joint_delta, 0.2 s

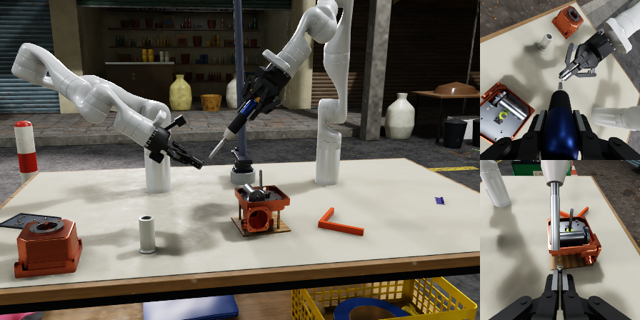R joints -67 65 -80 119 12 41 81, 403 -211 195, 0 83 -56, 100 0 0, 2. L joints 25 12 -4 101 -43 53 32, 397 -50 343, 2 -65 -76, -64 -60 49, 32. Camera 1592 -265 513, -96 15 -25, 16 99 0

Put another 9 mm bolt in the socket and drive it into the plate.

R504495497507497490495499 L499499500500498501502468
